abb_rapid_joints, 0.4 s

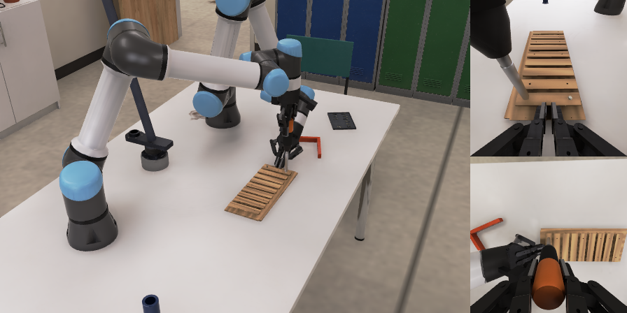R joints 42 27 78 106 90 43, 467 133 199, 1 2 -100, -2 -100 -2, 33. L joints -11 15 143 144 42 72, 430 170 32, -2 -76 -65, -100 2 0, 8. Camera 1014 -1300 1013, -40 76 -52, 89 45 -2
T_ROB_R: MoveAbsJ [42.2,26.9,78.4,105.8,89.7,43.2], vmax, fine, tool0;
T_ROB_R: g_MoveTo 33.2;
T_ROB_L: MoveAbsJ [-10.8,14.9,142.7,143.7,41.6,71.7], vmax, fine, tool0;
T_ROB_L: g_MoveTo 7.9;

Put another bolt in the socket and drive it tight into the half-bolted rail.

T_ROB_R: MoveAbsJ [42.7,26.8,78.8,106.5,90.2,43.7], vmax, fine, tool0;
T_ROB_R: g_MoveTo 14.7;
T_ROB_L: MoveAbsJ [-10.7,15.4,142.8,144.4,41.8,72.0], vmax, fine, tool0;
T_ROB_L: g_MoveTo 9.0;
